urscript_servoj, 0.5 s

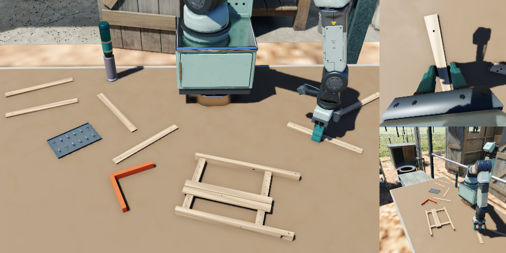R joints -51 58 5 110 -19 13 15, 249 328 12, 0 0 -100, -84 54 0, 36. Camera 1209 -91 915, -74 0 -67, 1 100 0
servoj([-0.8886, 1.0111, 0.0894, 1.9142, -0.3307, 0.2329, 0.2569])
rq_move(157)

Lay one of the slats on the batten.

servoj([-0.8847, 1.0022, 0.0910, 1.9181, -0.3275, 0.2378, 0.2581])
rq_move(178)
